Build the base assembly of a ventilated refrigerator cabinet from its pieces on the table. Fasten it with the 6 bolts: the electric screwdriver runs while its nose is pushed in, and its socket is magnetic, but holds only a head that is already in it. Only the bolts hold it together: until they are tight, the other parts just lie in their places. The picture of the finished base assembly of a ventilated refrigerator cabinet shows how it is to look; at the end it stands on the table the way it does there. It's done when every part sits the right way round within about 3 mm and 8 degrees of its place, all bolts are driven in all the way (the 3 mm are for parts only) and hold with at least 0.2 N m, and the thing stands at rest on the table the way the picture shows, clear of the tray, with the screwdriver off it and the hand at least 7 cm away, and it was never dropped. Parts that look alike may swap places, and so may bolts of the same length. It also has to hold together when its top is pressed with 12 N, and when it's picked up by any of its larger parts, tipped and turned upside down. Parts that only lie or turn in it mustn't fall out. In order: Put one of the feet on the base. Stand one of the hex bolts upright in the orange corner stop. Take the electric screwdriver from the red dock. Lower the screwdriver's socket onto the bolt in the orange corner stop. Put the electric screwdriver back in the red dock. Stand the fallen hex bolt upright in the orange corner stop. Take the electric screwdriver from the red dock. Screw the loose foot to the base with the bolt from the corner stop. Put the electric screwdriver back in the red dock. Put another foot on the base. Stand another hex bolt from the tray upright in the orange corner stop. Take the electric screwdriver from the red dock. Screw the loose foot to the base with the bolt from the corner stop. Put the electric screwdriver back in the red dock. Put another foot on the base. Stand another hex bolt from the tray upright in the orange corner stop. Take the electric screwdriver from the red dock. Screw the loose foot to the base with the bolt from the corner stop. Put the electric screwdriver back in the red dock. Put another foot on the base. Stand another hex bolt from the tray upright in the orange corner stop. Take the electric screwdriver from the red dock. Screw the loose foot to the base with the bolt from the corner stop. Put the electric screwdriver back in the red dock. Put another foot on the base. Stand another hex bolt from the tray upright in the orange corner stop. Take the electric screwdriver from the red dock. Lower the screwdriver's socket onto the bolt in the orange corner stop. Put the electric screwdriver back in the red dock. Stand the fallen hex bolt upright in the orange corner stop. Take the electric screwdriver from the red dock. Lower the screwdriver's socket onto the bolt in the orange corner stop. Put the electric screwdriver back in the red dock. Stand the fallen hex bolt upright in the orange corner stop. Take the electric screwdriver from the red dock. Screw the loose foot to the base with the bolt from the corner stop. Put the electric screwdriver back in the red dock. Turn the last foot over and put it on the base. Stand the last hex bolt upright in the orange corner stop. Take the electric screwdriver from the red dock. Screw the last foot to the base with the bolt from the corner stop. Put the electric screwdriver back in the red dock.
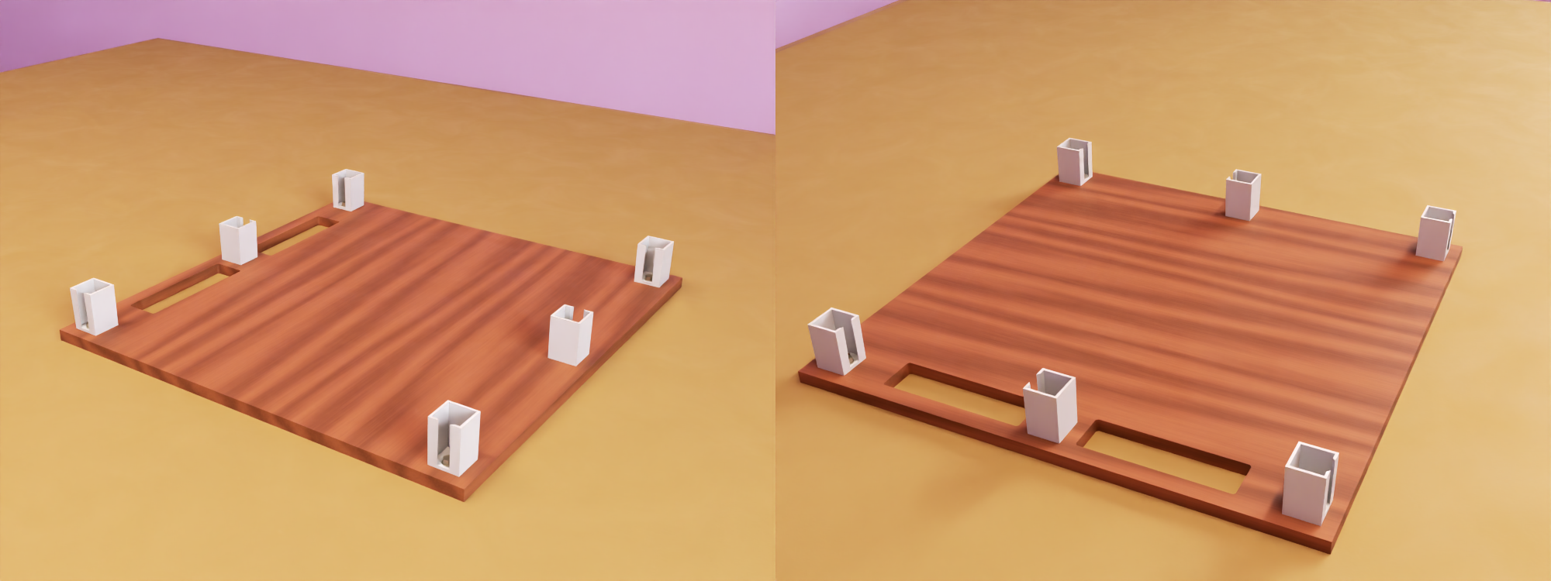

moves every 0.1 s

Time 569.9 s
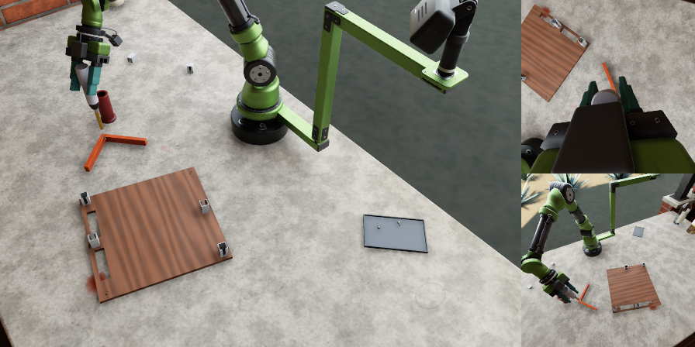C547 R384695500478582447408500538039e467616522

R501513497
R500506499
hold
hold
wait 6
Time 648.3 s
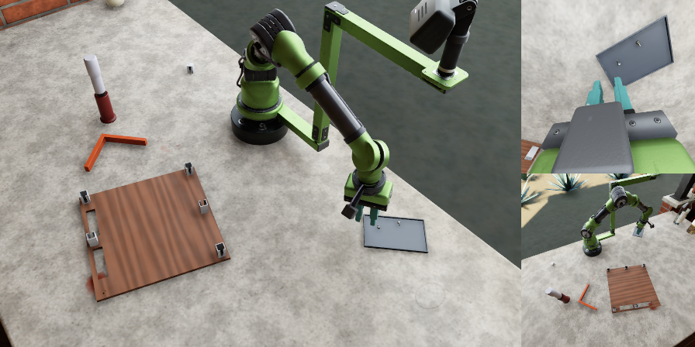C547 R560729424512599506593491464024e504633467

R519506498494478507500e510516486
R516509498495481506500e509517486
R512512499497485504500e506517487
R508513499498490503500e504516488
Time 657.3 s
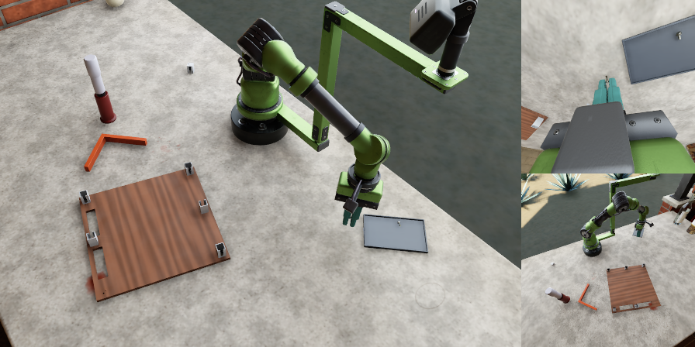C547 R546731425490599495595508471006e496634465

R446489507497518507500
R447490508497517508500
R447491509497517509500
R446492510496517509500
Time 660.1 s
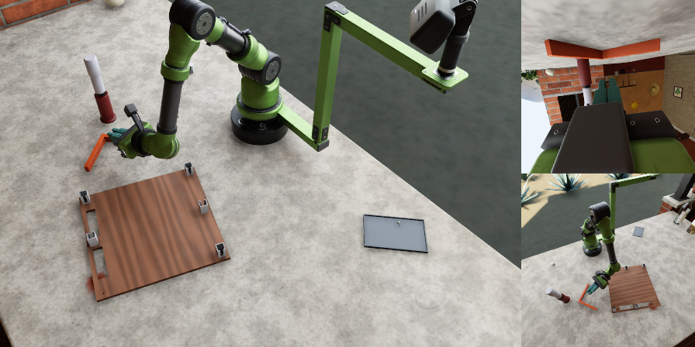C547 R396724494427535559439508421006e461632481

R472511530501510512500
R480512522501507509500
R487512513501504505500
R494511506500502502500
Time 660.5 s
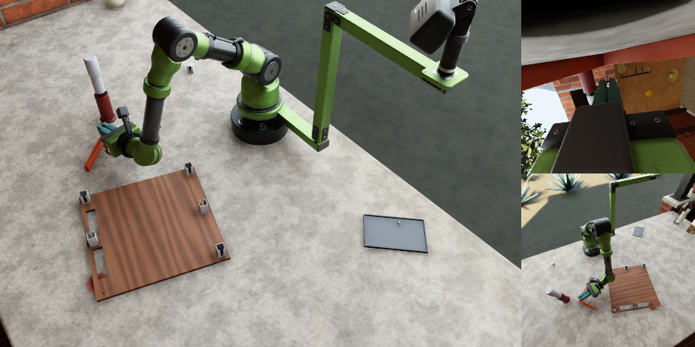C547 R386729505431524568430500429006e451642478

R498508502
hold
R500501499
hold
hold
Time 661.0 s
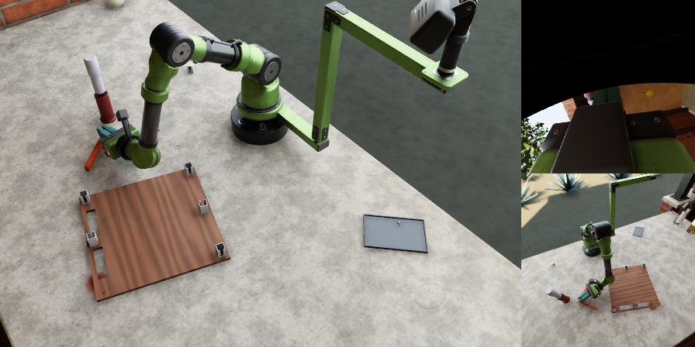C547 R386731505431524568429500429006e450644477

R500500500
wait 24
R500501500
R500502500
R499503500
R499505500
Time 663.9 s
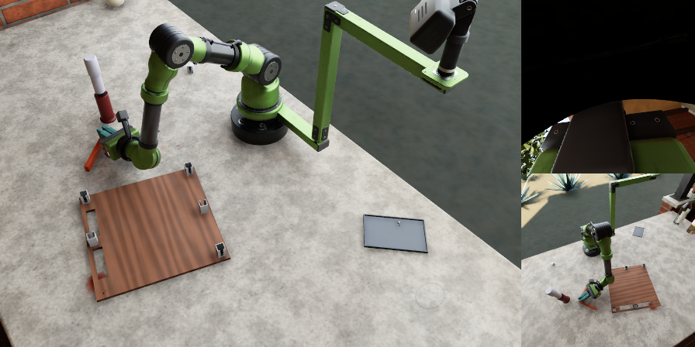C547 R386732505431524568429500429006e450645477

R499505501
R499503502
R499501503
hold
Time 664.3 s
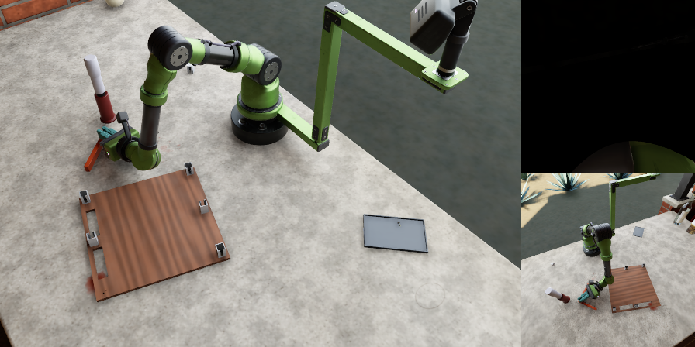C547 R385733506431524568430500429006e449646477

R499500501
R498500501
R497500501
hold
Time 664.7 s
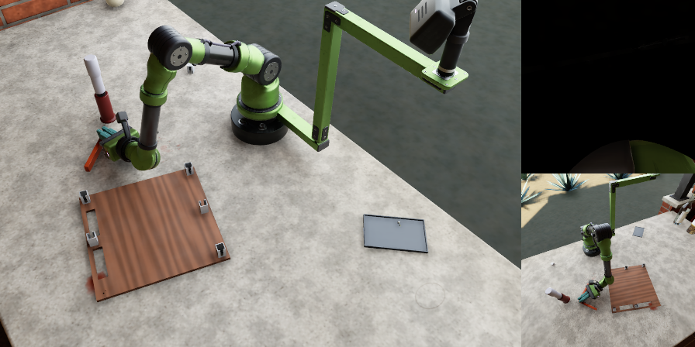C547 R385733506432525569429500429006e449646477

R498500501
R499500501
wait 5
R499500501500500500515
R499500501500500500514
hold
hold
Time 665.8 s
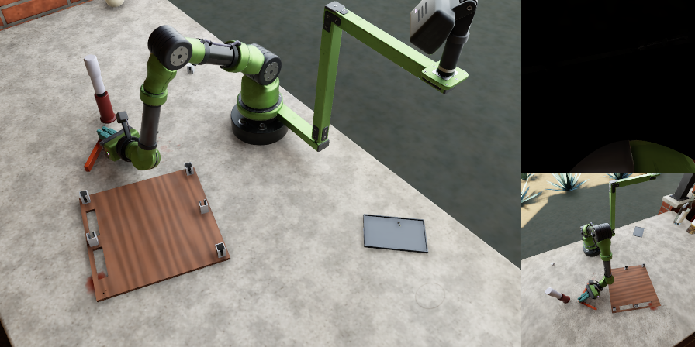C547 R385733506431525568429500429006e449646477

hold
hold
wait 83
R500499500
R501497499
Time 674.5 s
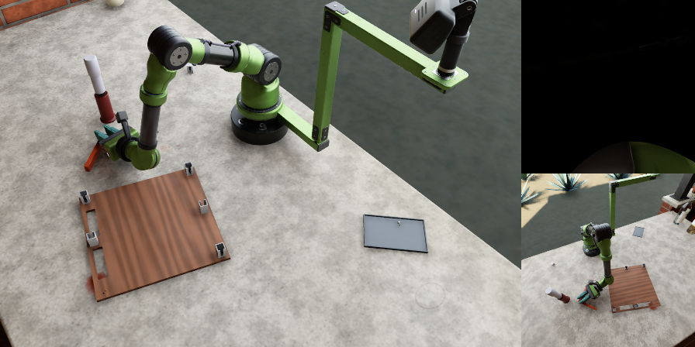C547 R385733506431524568429500429020e449646477

R503493498499500501500
R504489497499500501540
R506485497496502502540
R507481498493504504540
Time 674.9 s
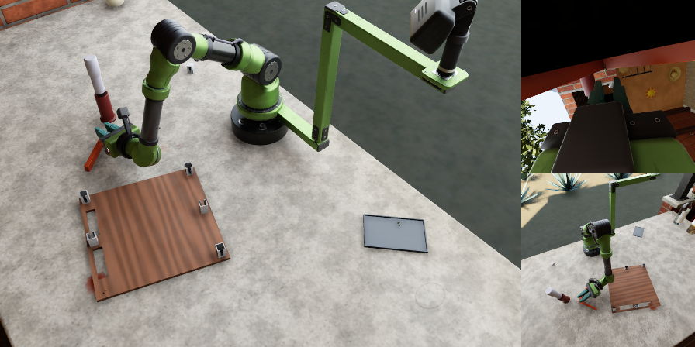C547 R387729505431525568429496430020e452642478

R509481500488506506540
R510484503483507509540
R511486505481509511529
R511487506480511512500
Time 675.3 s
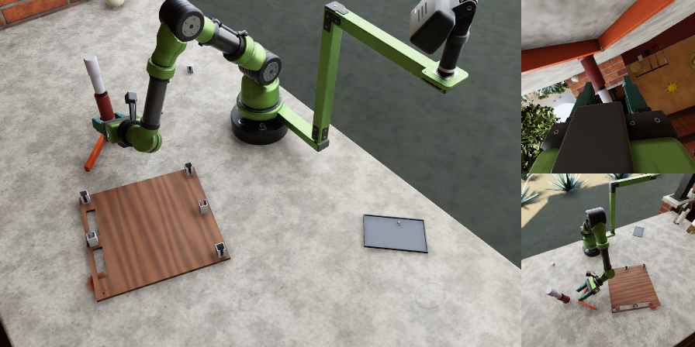C547 R391721506435533569424472441060e456632485

R510488505480512512500
R510488506480512512500
R509489506480512512500e509484521
R508489506480513513500
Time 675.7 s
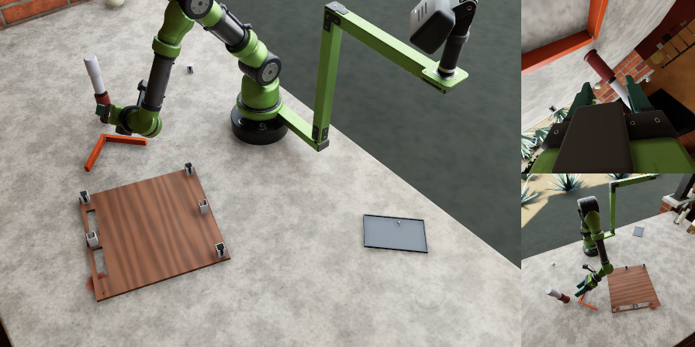C547 R395716508441543568423444469062e461624494

R507489506481513513500
R507490506481513512500
R506491506481513512500
R504491506481513513500
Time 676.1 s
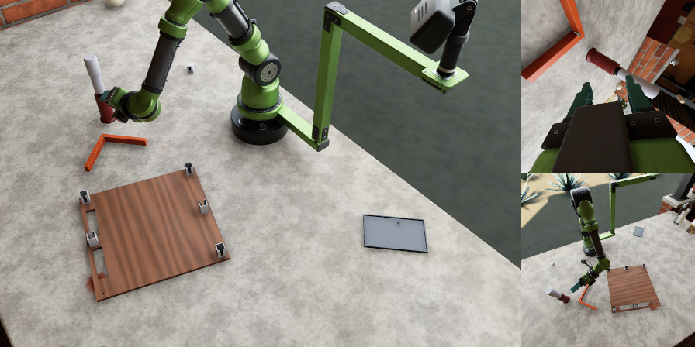C547 R398711511445552565433426503062e467619501

R503492506481513513500
R503492506481513512500
R502492506482514512500
R501492505482514512500
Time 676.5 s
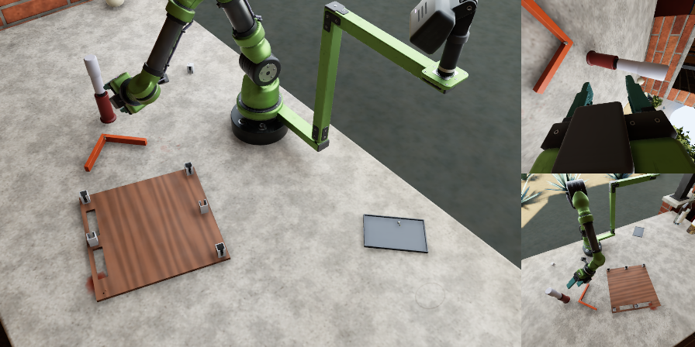C547 R400708513447560560452420537062e473615507

R500492506481514512500
R499493506481515512500
R498493507481515511500
R498493506482515511500
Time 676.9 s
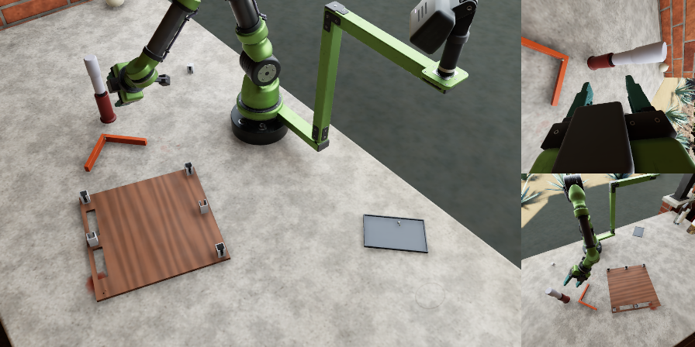C547 R399704516449567553478430567062e479613512

R497493506482515511500
R496494506482515510500
R495494507482516510500
R495494506482516509500
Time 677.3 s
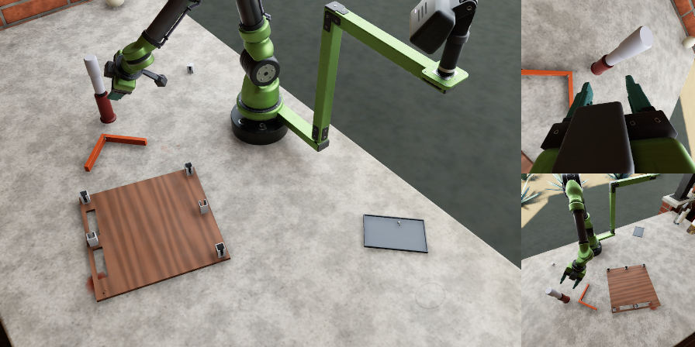C547 R398701519449573546506450586062e483611516

R494495506481516509500
R494495506482517509500
R494495507482517508500
R493495507482517507500
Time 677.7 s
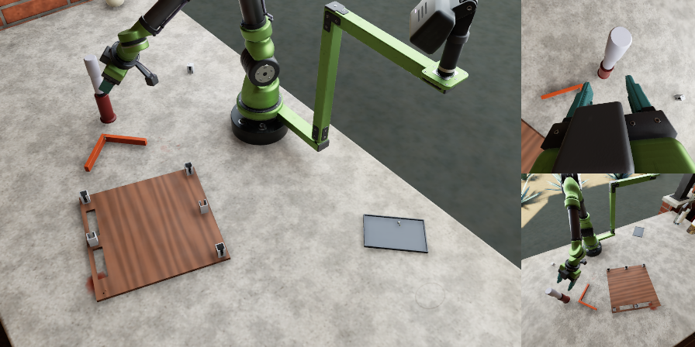C547 R395699522450578537534478591062e485611518

R490497507484515506500
R488500509488513505500
R486502510492509503500
R486505510495505502500
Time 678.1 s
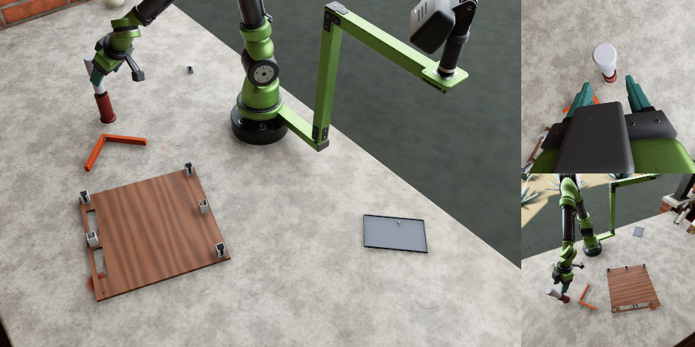C547 R390699525451582532552498585062e483611518

R488505508
R491504506499500500500
R495502503
hold
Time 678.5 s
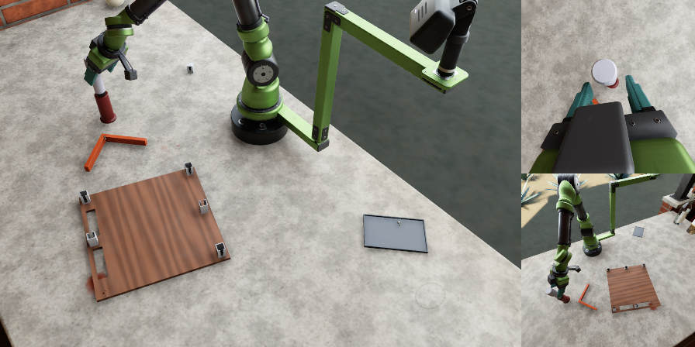C547 R386701528451582530553501585062e479612518

R500500500
hold
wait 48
R498501501
R496502503
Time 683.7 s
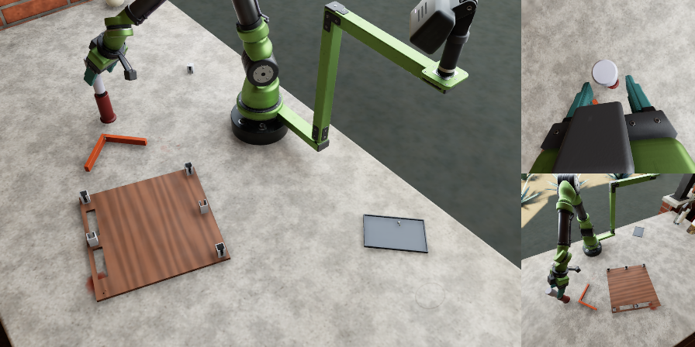C547 R385701528451582530553501585062e479612518

R493504506
R488506508
R486507510
R487506509
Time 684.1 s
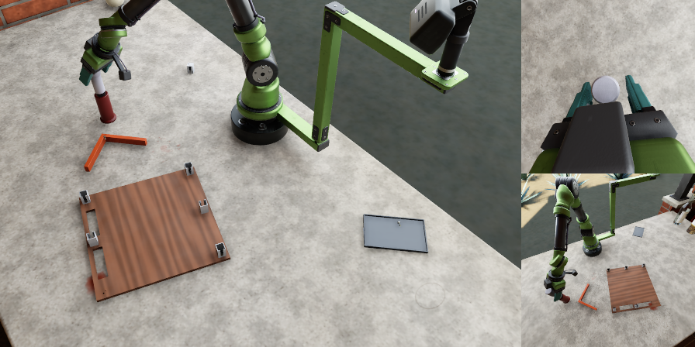C547 R380703532451582530553501585062e474614518

R490504507
R493503505
R496502503
hold
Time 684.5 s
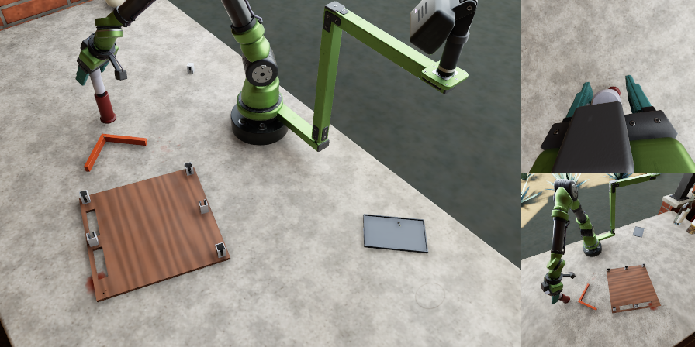C547 R378705534451582530553501585062e470615518

hold
R500500499500500500460
R500500499500500500460
R500500500500500500460
R500500500500500500460
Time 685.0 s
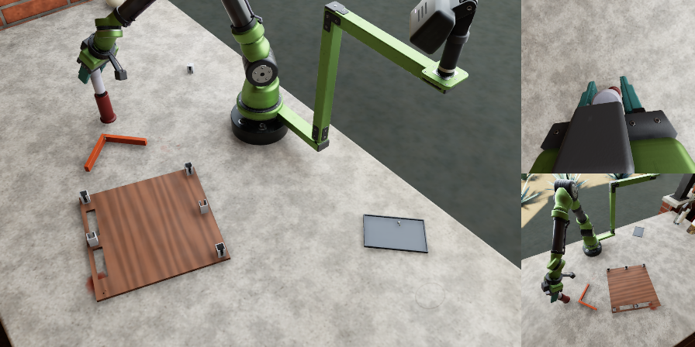C547 R378705534451582530553501585039e470615518

R500500500500500500460
R500500500500500500490
R500500500500500500490
R500500500500500500490
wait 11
R500499500
R500496500
R500491500
R500484500
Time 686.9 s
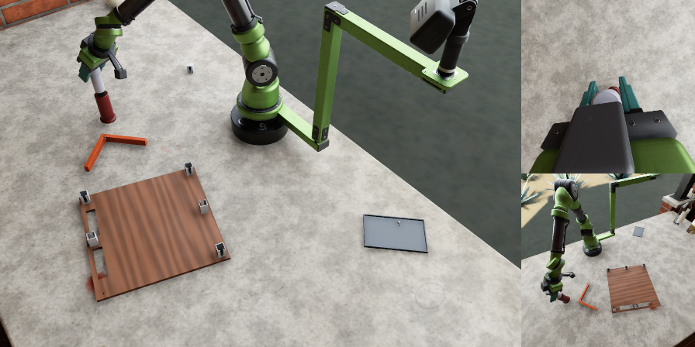C547 R378703534451582530553501585039e471614518

R500477500
R500472500
R500468500
R499465500
